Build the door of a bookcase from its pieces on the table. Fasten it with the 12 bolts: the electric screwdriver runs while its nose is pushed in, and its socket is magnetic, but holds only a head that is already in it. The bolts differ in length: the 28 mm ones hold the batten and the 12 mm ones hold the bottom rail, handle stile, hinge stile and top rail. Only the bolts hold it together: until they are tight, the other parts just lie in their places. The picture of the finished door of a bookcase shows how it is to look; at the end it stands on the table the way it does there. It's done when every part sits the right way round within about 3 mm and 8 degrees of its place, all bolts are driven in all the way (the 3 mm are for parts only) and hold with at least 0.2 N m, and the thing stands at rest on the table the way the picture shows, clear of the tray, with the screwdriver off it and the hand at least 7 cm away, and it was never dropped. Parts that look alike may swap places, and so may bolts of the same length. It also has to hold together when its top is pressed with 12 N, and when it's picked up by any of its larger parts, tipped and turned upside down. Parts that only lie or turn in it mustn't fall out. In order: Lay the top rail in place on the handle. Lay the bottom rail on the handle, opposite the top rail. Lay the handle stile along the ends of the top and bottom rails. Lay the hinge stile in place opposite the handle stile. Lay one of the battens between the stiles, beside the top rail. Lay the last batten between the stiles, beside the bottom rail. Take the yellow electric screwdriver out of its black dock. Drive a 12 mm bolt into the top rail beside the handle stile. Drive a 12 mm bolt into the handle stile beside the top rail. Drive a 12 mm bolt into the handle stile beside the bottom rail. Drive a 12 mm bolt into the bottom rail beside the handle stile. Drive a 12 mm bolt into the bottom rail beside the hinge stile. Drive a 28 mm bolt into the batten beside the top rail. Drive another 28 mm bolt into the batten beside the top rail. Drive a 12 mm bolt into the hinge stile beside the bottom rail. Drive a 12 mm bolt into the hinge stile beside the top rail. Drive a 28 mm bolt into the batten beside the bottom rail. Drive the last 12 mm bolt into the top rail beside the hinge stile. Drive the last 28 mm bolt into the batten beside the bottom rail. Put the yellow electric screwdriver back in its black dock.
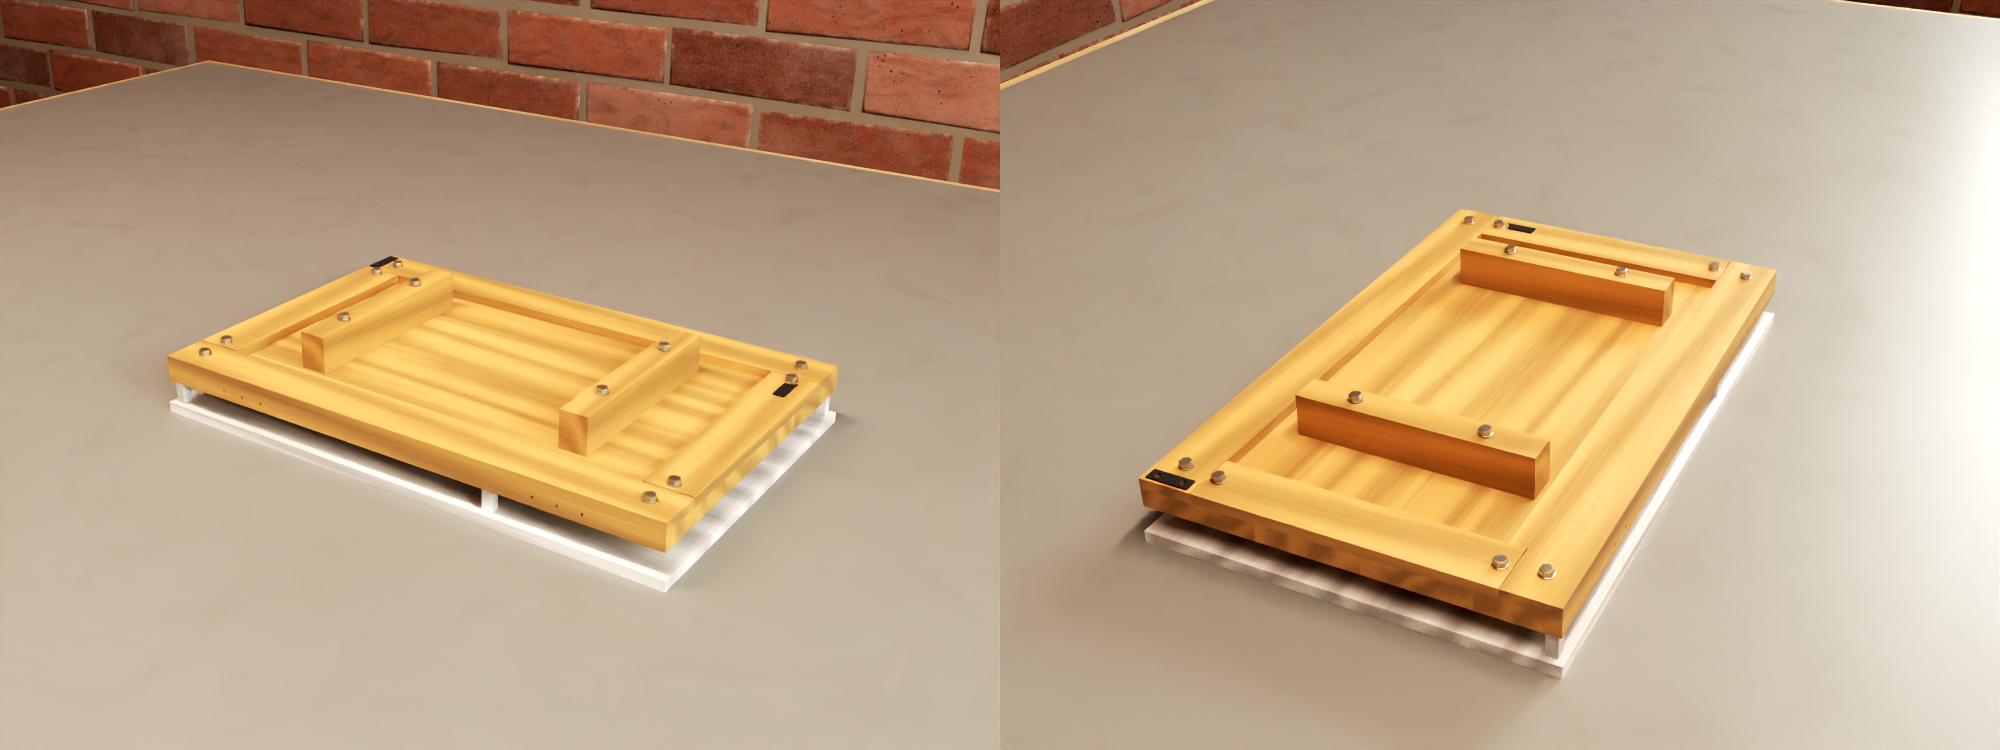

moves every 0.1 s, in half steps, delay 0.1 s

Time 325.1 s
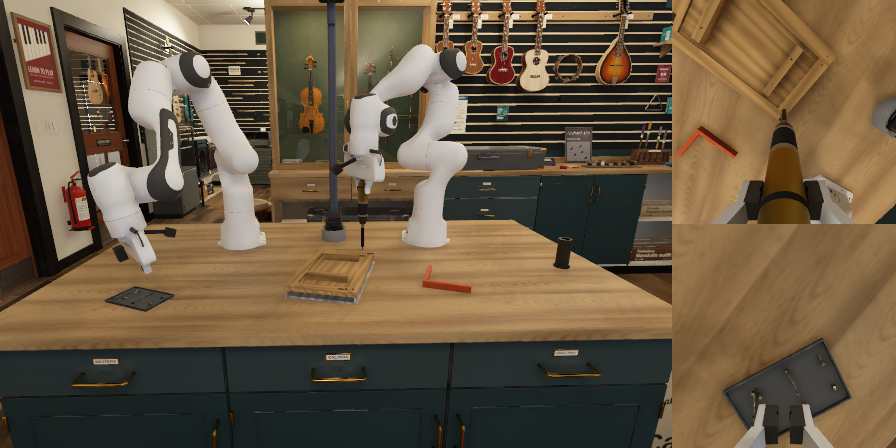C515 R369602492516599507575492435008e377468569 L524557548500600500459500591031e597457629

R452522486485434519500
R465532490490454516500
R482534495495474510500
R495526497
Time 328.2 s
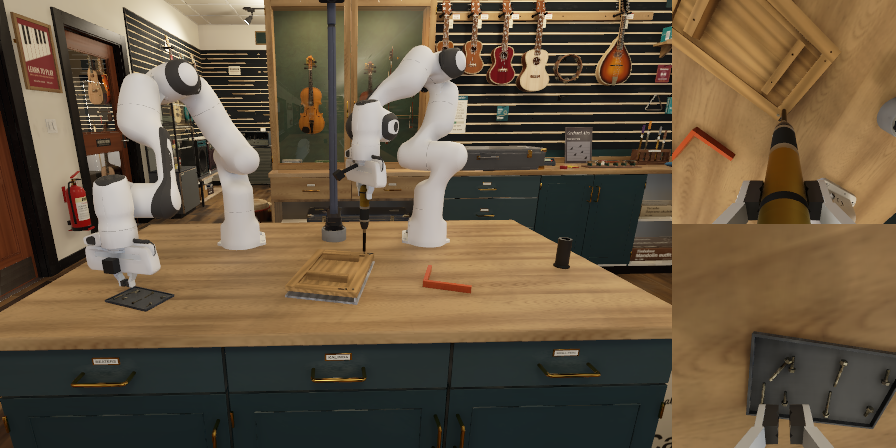C515 R359610489500600500597500476008e372473565 L525562549500600500459500591031e596456627

L500512500
L500512500
hold
hold
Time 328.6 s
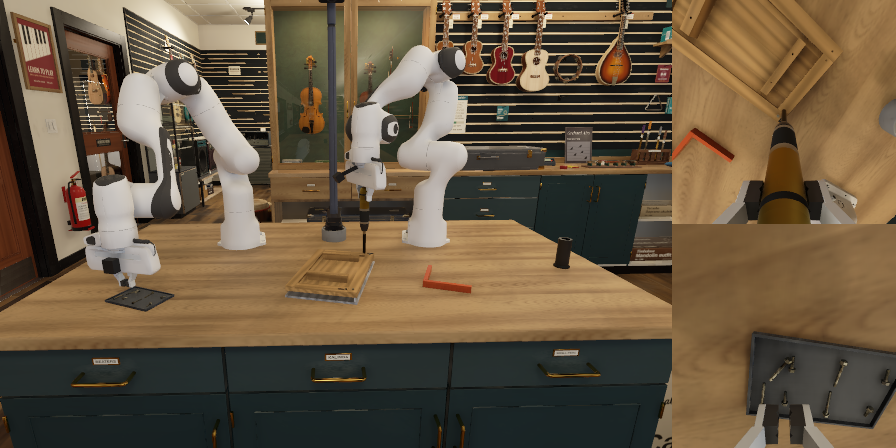C515 R359610489500600500597500476008e372473565 L525564549500600500459500591031e596456626

hold
L503508501
hold
hold
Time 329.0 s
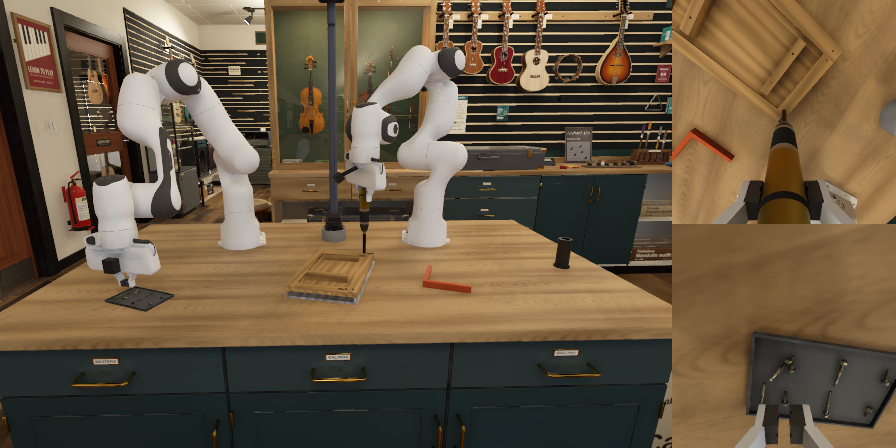C515 R359610489500600500597500476008e372473565 L525564549500600500459500591031e596456626

L500508500
hold
hold
L503508501
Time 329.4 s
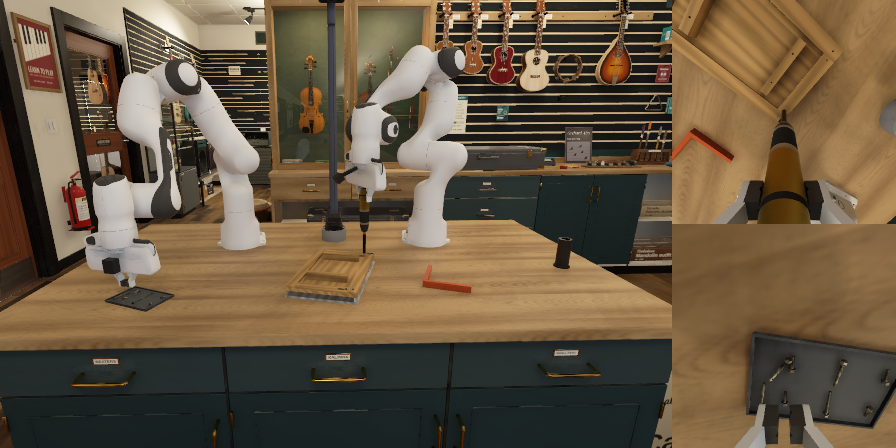C515 R359610489500600500597500476008e372473565 L525564549500600500459500591031e595456626

hold
hold
hold
hold
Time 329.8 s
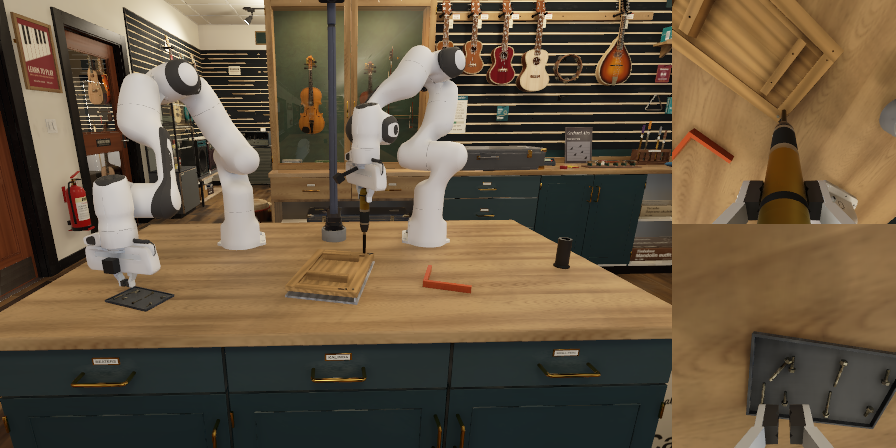C515 R359610489500600500597500476008e372473565 L525564549500600500459500591031e596456626

Le506496486
L501508502
hold
hold
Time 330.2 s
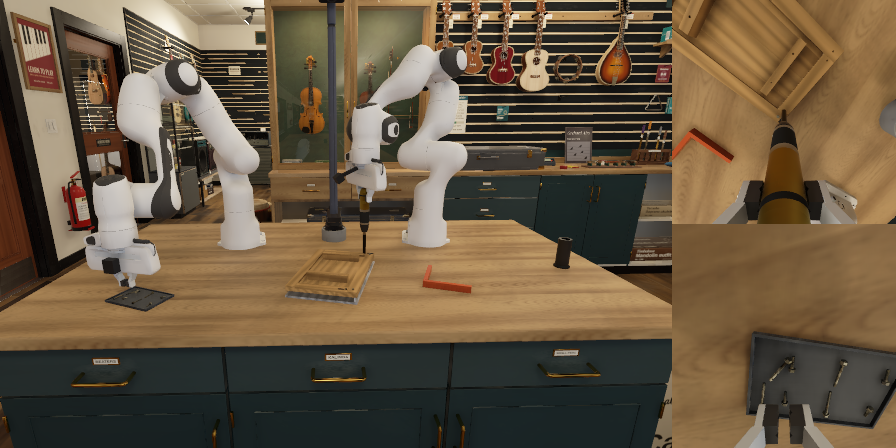C515 R359610489500600500597500476008e372473565 L525564549500600500459500591031e597455624

L500508500
hold
hold
L503508501
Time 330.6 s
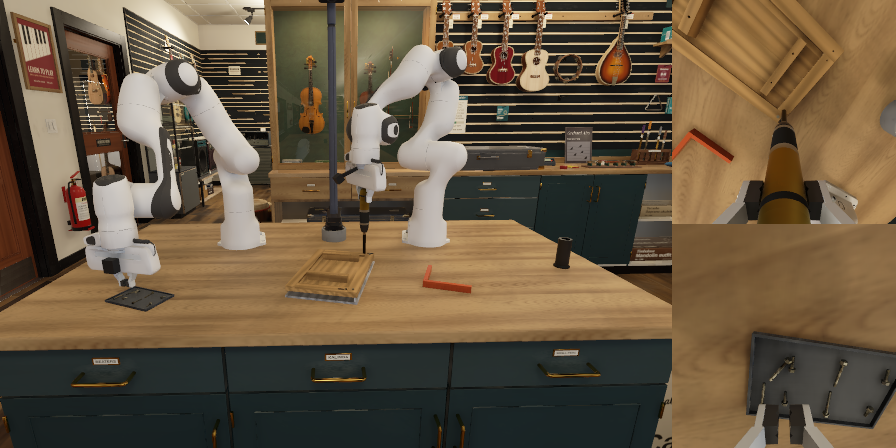C515 R359610489500600500597500476008e372473565 L525564549500600500459500591031e596455624

L503510501
hold
hold
hold
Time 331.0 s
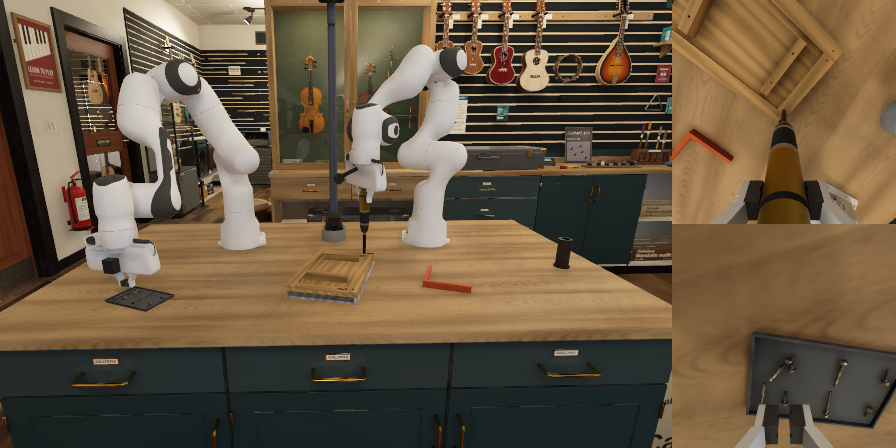C515 R359610489500600500597500476008e372473565 L525564549500600500459500591031e597455624

hold
hold
hold
L501510502
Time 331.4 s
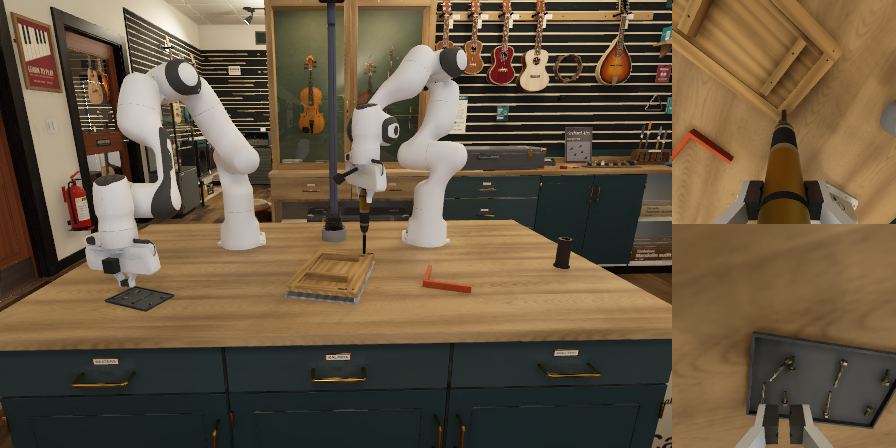C515 R359610489500600500597500476008e372473565 L525565549500600500459500591031e597455624

hold
R500500500500500500503
R501506496
R499518492500502500500
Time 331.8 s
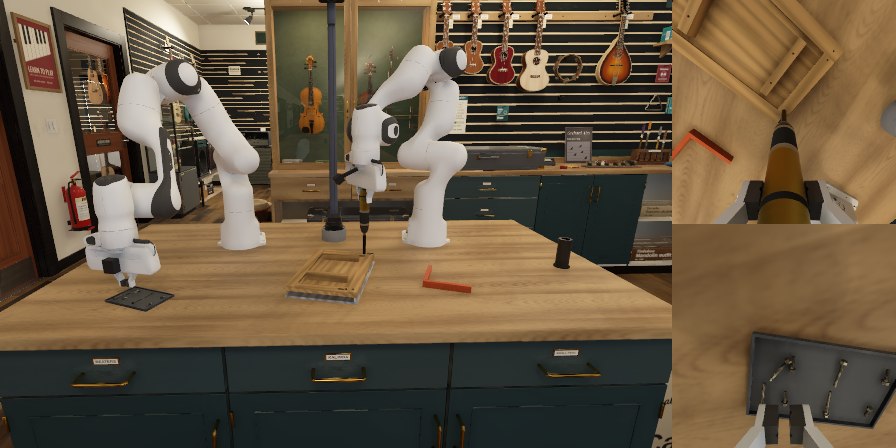C515 R359610489500600500597500476011e372474564 L525565549500600500459500591031e596455624

R499526490500504500500
R499526490
R500522494
R501516497
